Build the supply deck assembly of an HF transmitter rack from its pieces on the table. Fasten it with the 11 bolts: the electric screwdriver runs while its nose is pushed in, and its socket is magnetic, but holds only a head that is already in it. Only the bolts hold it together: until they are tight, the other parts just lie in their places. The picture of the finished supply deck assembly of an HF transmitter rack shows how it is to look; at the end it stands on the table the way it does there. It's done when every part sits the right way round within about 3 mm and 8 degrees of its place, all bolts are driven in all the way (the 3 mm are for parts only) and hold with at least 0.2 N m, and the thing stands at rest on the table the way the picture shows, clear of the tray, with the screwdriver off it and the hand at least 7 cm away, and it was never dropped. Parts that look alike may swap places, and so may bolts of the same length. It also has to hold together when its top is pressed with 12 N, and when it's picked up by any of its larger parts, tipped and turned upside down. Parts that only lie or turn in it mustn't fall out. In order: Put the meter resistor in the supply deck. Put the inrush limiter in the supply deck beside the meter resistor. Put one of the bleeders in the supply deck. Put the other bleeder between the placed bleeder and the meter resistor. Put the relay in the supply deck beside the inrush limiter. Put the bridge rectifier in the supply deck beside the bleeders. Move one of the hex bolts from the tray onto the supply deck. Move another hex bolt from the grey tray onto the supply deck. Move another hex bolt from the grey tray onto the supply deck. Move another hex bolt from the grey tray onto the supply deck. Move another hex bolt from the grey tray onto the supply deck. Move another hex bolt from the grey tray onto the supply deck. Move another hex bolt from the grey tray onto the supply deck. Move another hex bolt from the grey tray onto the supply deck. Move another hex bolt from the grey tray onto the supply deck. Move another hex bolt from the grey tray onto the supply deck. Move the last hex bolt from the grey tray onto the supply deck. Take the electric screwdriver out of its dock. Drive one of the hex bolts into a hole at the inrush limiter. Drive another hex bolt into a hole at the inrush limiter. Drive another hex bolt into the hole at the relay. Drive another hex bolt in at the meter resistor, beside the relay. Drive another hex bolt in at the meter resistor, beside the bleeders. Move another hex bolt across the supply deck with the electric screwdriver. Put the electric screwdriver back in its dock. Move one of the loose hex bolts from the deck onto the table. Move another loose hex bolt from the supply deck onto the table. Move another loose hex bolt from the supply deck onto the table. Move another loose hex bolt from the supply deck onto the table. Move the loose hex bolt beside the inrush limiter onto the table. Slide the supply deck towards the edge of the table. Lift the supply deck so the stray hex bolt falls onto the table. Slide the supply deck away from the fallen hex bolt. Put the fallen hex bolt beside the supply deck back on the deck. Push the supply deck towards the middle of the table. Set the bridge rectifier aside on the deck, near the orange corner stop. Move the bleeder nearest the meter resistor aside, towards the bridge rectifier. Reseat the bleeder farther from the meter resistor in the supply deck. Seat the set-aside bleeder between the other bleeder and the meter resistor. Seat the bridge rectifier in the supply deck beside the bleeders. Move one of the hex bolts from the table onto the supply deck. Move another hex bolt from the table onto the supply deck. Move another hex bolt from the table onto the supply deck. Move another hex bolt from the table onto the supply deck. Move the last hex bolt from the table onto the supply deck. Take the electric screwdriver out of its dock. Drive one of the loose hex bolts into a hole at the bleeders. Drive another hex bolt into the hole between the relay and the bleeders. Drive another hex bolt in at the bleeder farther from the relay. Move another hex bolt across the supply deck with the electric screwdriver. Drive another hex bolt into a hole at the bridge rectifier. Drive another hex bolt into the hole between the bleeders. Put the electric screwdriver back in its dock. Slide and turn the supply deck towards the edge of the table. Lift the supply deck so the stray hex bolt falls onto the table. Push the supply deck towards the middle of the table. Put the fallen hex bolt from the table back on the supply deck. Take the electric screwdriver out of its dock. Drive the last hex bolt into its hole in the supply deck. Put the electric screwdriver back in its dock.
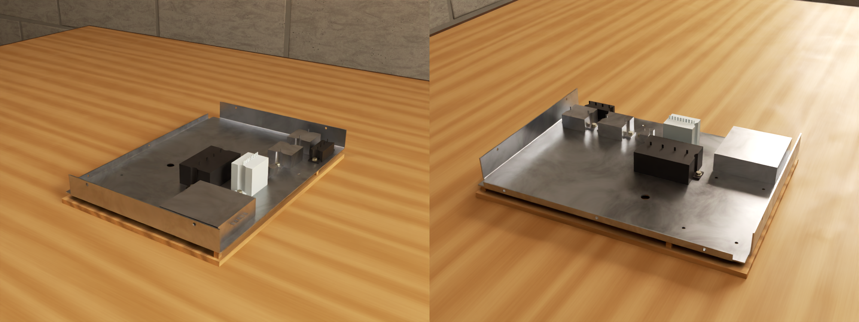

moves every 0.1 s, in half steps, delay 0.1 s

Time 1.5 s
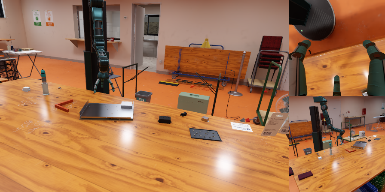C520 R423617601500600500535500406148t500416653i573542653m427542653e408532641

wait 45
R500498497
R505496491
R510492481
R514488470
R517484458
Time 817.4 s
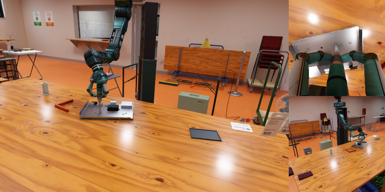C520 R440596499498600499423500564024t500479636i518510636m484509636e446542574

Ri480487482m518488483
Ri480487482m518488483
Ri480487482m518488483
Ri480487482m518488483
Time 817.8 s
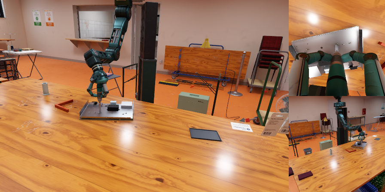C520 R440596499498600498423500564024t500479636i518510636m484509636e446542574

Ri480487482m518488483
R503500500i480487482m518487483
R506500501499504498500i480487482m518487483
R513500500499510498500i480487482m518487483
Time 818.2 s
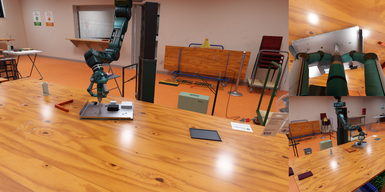C520 R440596499498600498423500564024t500479636i518510636m484509636e447542574

R520502499500514500500i480487482m518487483
R528502500500518500500i480487482m518487483
R531500500500522500500i480487482m518487483
R534500500500524500500t500513492i480486482m518487483
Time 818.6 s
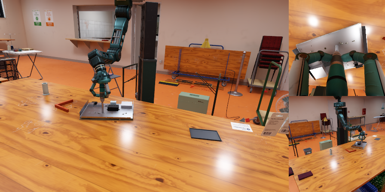C520 R445596499499600498431500572024t500479636i518511636m484509636e449544576

R534502497500522500500i480486482m518487483
R530502499500516500500i480486482m518487483
R526502500500510500500i480486482m518487483
R520500499i480486482m518487483
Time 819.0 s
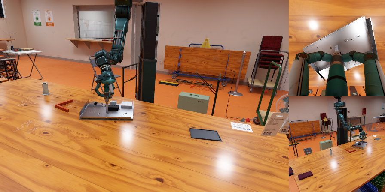C520 R451596498498600499442500581024t500479636i518511636m484509636e453545578

R513500500499502498500i480486482m518487483
R507502499i480486482m518487483
Ri480486482m518487484
Ri480486482m518487484
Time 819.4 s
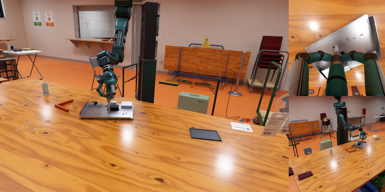C520 R454596498498600498443501582024t500479636i518511636m484509635e454546579

Ri480486483m518487484
Ri480486483m518487484
Ri480486483m518487484
Ri480486483m517487484
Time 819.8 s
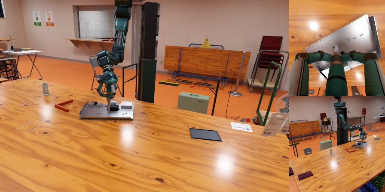C520 R454596498498600498443501582024t500479636i518511636m484509636e454546579

R500500500i480486483m517487484
R500498500i480486483m517487484
Ri480486483m517487484
R502498499i480486483m517487484
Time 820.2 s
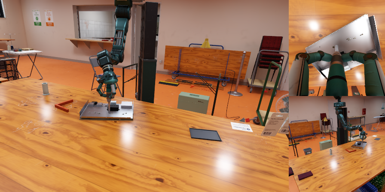C520 R454596498498600498443501582024t500479636i518510636m484509636e454546579

Ri480486483m517487484
Ri480486483m517487484
Ri480486483m517487484
Ri481486483m517487484
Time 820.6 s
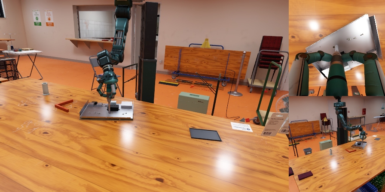C520 R454596498498600498443501582024t500479636i518510636m484509636e454546578

Ri481486483m517487484
Ri481486483m517487484
Ri481486483m517487484
Ri481486483m517487484
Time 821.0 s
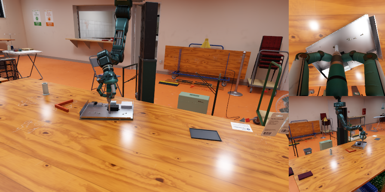C520 R454596498498600498443501582024t500479636i518510636m484509636e454546578

Rt500514492i481486483m517487484
Ri481486483m517487484
R500498500i481486483m517487484
Ri481486483m517487484
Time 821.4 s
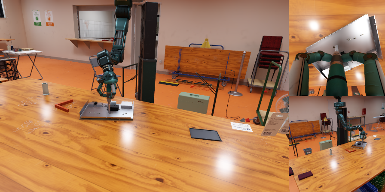C520 R454596498498600498443501582024t500479636i518510636m484509636e454546578

Ri481486483m517487484
Ri481486483m517487484
R503498500500500503500i481486483m517487484
R507498502501500504500i481486483m517487484
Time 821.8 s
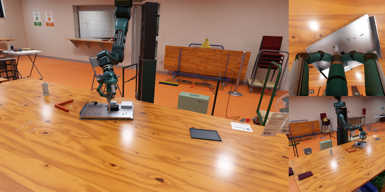C520 R454596498498600498443501582024t500479636i518510636m484509636e454546578

R511498504501500507500i481486483m517487484
R513500503499500508500i481486483m517487484
R514500501499500508500i481486483m517487484
R515500503499500508500i481486483m517487484
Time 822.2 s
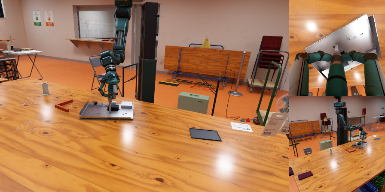C520 R456596498493600498443498582024t500479636i518511636m484509636e456546579

R517500502499500508500i481486483m517487484
R514500501499500511500i481486483m517487484
R513500500499500511500i481486483m517487484
R513500500499500511500i481486483m517487484
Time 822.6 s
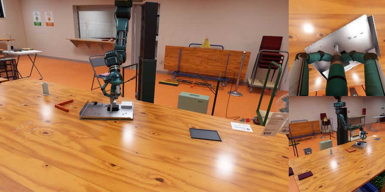C520 R459596499486599498443494582024t500479636i518511636m484509636e459547580

R514500501499500508500i481486483m517487484
R514500504499500508500t500514491i481486483m517487484
R513500503500500510500i481486483m517487484
R511500501500500510500i481486483m517487484
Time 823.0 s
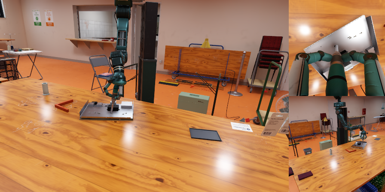C520 R462597499479598497444490582024t500479636i518510636m484509636e461547580

R512500498499500508500i481486483m517487484
R510500500498500507500i481486483m517487484
R507498499i481486483m517487484
R504498502i481486483m517487484
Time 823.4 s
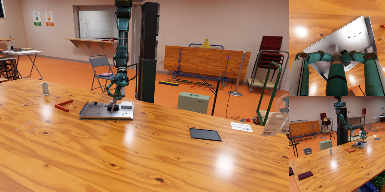C520 R464597499473596497445487582024t500479636i518510636m484509636e464547580

Ri481486483m517487484
Ri481486483m517487484
Ri481486483m517487484
R503496500i481486483m517487484
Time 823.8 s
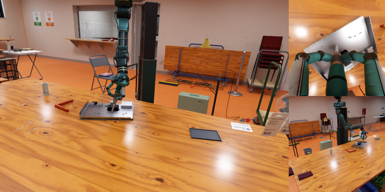C520 R464597499473596497445487582024t500479636i518510636m484509636e464547580

R506494501501500502500i481486483m517487484
R508494501i481486483m517487484
R510498502i481486483m517487484
R511500501i481486483m517487484
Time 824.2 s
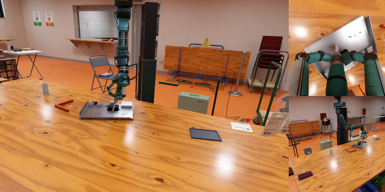C520 R465596499472596497445486582024t500479636i518510636m484509636e464547580

R511500501i481486483m517487484
R510500500i481486483m517487484
R507502499i481486483m517487484
R504504499i481486483m517487484
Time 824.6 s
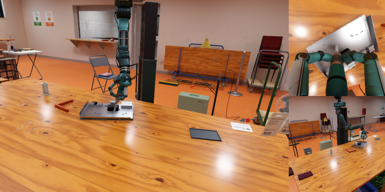C520 R467597499472596497445486582024t500479636i518510636m484509636e465547580

R503504500i481486483m517487484
R501504502i481486483m517487484
Ri481486483m517487484
Ri481486483m517487484
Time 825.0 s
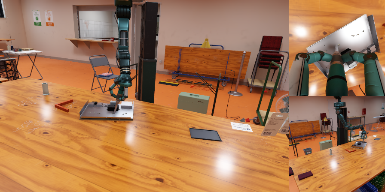C520 R468598499472596497445486582024t500479636i518511636m484509636e466547580

Ri481486483m517487484
R500500500i481486483m517487484
Ri481486483m517487484
Ri481486483m517487484
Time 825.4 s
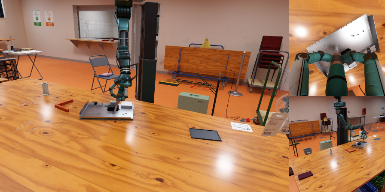C520 R468598499472596497445486582024t500479636i518511636m484509636e466547580

Ri481486483m517487484
Ri481486483m517487484
Ri481486483m517487484
Ri481486483m517487484
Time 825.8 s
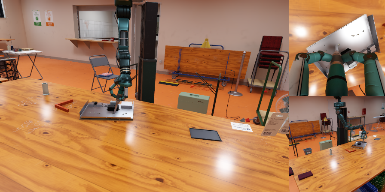C520 R468598499472596497445486582024t500479636i518511636m484509636e466547580

R498498501i481486483m517487484
R497494503i481486483m517487484
R496494501i481486483m517487484
R494494499i481486483m517487484
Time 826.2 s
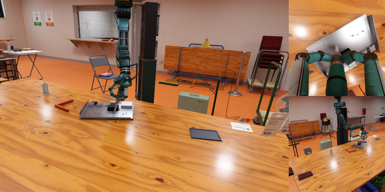C520 R467597499472596497445486582024t500479636i518510636m484509636e465547580

R492496499i481486483m517487484
R492498499i481486483m517487484
R494500499i481486483m517487484
R494500499i481486483m517487484
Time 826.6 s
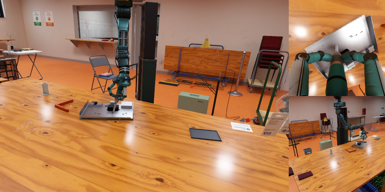C520 R466597499472596497445486582024t500479636i518510636m484509636e465547580

Ri481486483m517487484
R496498501i481486483m517487484
R496498501i482486483m517487484
R494498499i482486483m517487484
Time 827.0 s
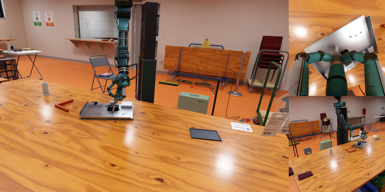C520 R465597499472596497445486582024t500479636i518510636m484509636e465547580

R494498499t500515490i482486483m517487484
Ri482486483m517487484
R497498500i482486483m517487484
R496498501500494500500i482486483m517487484
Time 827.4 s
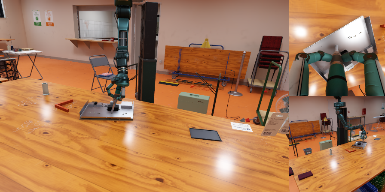C520 R464597499472596497445486582024t500479636i518511636m484509636e464547580

R497496503506472501500i482486483m517487484
R498498501513452500500i482486483m516487484
R497498500517442502500i482486483m516487484
R497498500514452501500i482486484m516487485
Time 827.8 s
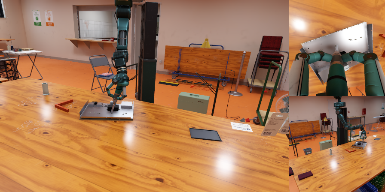C520 R464597499473596497427482566024t500479636i518511636m484509636e463546578

R500498500502494499500i482486484m516487485
R501498502490536498500i482486484m516487485
R503500503484556500500i482486484m516487485
R500500500485554497500i482486484m516487485
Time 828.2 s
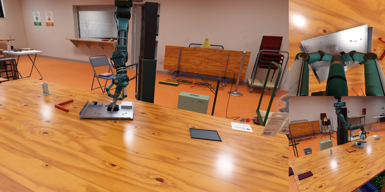C520 R463597499473596497429482568024t500479636i518511636m484509636e462545577

R492500499491534489500i482486484m516487485
R482498497497512481500i482486484m516487485
R476498499502502477500i482486484m516487485
R476500499501500476500i482486484m516487485
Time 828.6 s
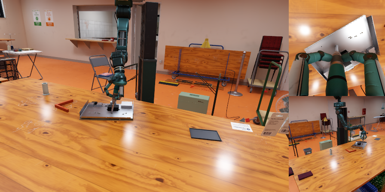C520 R462597499481598497444492582024t500479636i518511636m484509635e462547580

R476502499501500476500i482486484m516487485
R479502499501500479500i482486484m516487485
R486502499501500489500i482486484m516487485
Ri482486484m516487485
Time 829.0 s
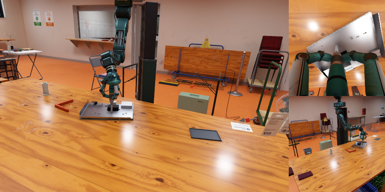C520 R457597498498600498443500582024t500479636i518511636m484509635e456546579

R501500502500500500500i482486484m516487485
R501500502i482486484m516487485
Ri482486484m516487485
Ri482486484m516487485
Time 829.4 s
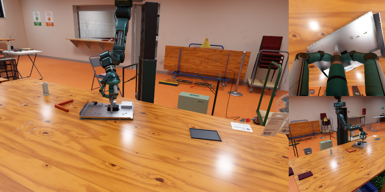C520 R457597499498600498443501582024t500479636i518511636m484509635e456546579

Ri482486484m516487485
Ri482486484m516487485
Ri482486484m516487485
R500498500i482486484m516487485
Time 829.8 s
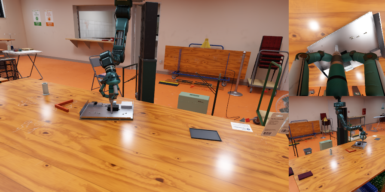C520 R457597498498600498443501582024t500479636i518511636m484509635e456546579

R498494501i482486484m516487485
R499484498i482486484m516487485
R499474498i482486484m516487485
R497464505i482486484m516487485
